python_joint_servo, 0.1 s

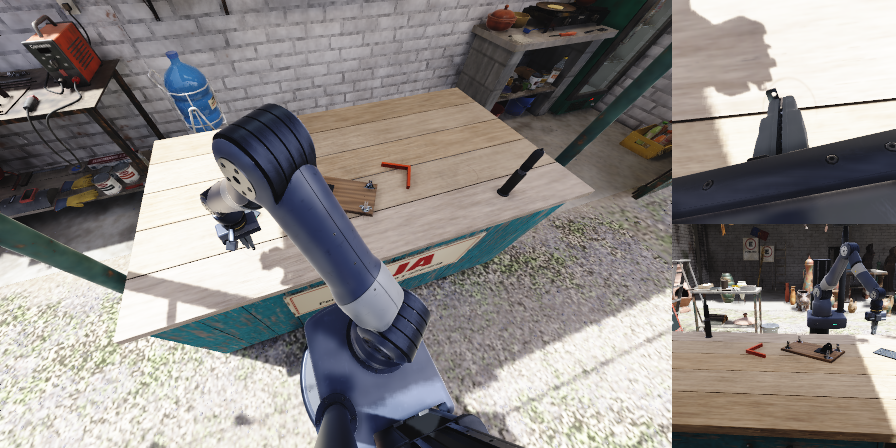R joints -37 45 85 0 50 26, 441 289 829, 0 0 -100, -19 98 0, 2. Torso joints 455. Base. Camera 9 132 1469, 54 -18 -82, -31 -95 0
arm.servo_j([-0.650, 0.780, 1.480, 0.000, 0.870, 0.462])
arm.gripper.move(0.002)
torso.move(0.455)
base.move(0.000, 0.000, 0.000)

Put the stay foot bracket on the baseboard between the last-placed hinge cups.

arm.servo_j([-0.587, 0.753, 1.521, -0.004, 0.860, 0.558])
arm.gripper.move(0.000)
